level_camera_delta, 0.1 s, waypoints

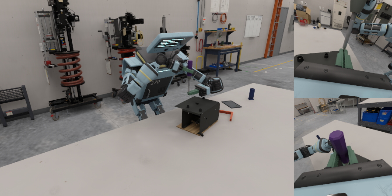R 270 248 1137, 93 37 -4, -4 0 -100, 27. L 271 400 1140, -94 14 -32, -33 0 95, 2. Base. Camera 624, -1 35 94, 100 4 0

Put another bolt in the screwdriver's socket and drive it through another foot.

R502507499500499500473 L500499500500500500501 B500500501
